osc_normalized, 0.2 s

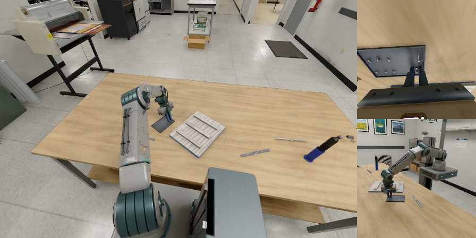R 126 -621 18, -30 18 -94, -50 -87 0, 10. Base. Head -80 47. Camera -63 71 781, 12 -67 -73, -98 -17 0

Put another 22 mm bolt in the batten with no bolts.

[0.000, 0.000, 0.000, 0.000, 0.000, 0.000, 0.82, 0.000, 0.000, 0.000, 0.000, 0.000]
